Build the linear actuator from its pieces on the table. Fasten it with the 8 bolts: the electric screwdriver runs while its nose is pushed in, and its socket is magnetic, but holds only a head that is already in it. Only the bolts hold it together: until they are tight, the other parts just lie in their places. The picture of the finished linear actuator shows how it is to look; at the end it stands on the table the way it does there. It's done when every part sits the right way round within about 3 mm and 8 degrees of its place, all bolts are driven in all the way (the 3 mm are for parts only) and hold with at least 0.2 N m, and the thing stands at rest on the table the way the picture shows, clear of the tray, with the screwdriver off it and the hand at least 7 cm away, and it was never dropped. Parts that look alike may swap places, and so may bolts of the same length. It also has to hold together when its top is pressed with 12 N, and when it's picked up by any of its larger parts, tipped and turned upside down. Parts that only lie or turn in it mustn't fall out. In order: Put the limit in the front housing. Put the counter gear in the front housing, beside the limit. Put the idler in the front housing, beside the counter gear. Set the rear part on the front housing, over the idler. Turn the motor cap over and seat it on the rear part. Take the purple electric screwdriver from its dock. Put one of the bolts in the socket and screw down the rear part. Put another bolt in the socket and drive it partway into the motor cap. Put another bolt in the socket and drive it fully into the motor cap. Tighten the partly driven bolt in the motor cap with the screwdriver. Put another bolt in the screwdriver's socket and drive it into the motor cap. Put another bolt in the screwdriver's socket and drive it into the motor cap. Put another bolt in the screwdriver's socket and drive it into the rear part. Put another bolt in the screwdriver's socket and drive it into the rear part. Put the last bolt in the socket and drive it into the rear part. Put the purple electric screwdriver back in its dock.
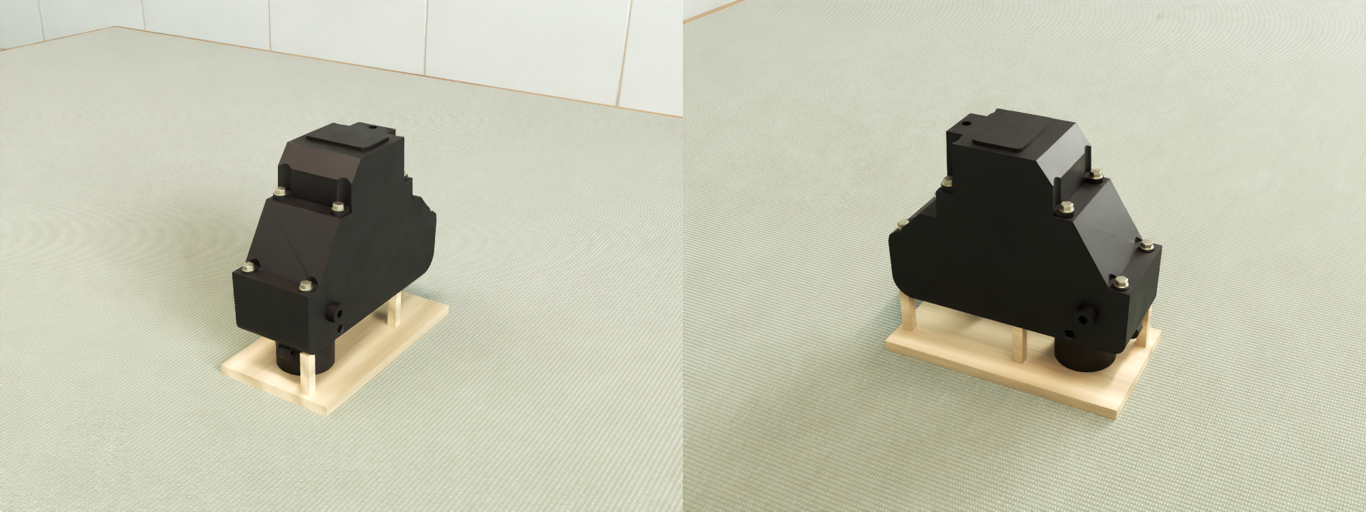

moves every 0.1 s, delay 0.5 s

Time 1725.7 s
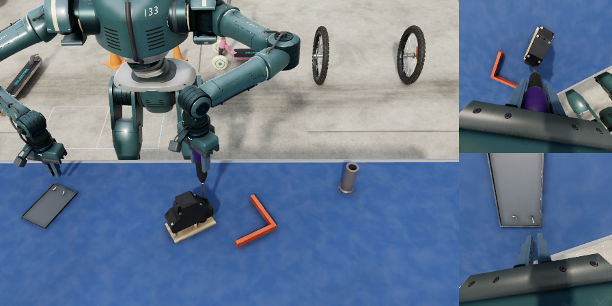C546 R360748464497600499402497521009e305675515 L481709435498600502432498573035e537649486

hold
hold
hold
L500506499
hold
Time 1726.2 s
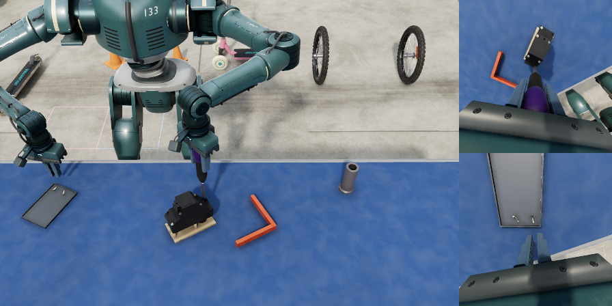C546 R360748464497600499402497521009e305675515 L481710435498600502432498573035e537649486

L500507500
hold
hold
hold
hold
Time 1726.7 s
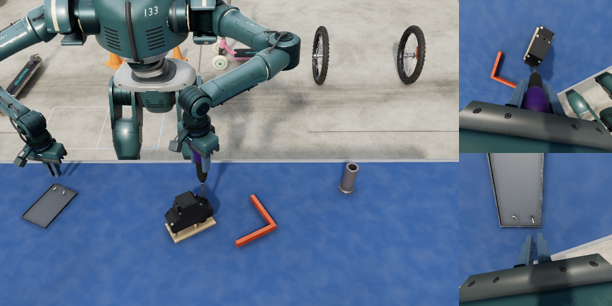C546 R360748464497600499402497521009e305675515 L481710435498600502432498573035e537649486

hold
hold
hold
hold
hold
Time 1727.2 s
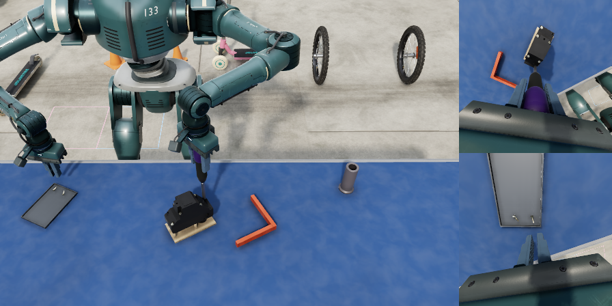C546 R360748464497600499402497521009e305675515 L481710435498600502432498573035e537649486

hold
L501507499
hold
hold
hold
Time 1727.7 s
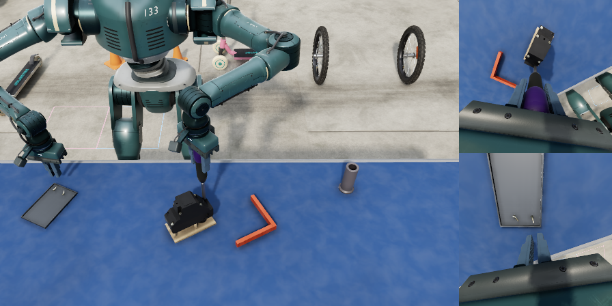C546 R360748464497600499402497521009e305675515 L481710435498600502432498573035e537649486

R500501499500500500504
R499502497
R498503494500499500500
R498507489500498500497
R497510484500497500500
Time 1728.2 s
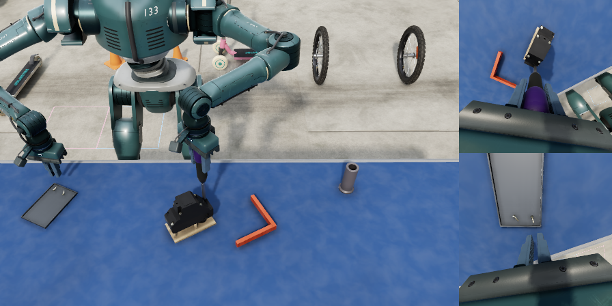C546 R360748465497600499402497521009e305675515 L481710435498600502432497573035e537649486

R497510485500497500500
R498509488500498500500
R499509493 L500507500
R499508497
R499506499
